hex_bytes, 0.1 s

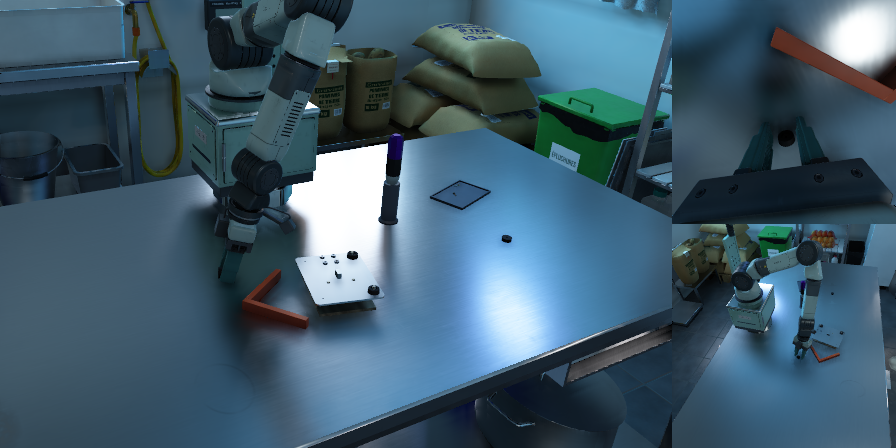R -175 734 1183, -25 97 -5, 17 0 -98, 34. Camera 749, 3 46 89, 100 -6 0

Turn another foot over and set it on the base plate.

800800800800800800B3E
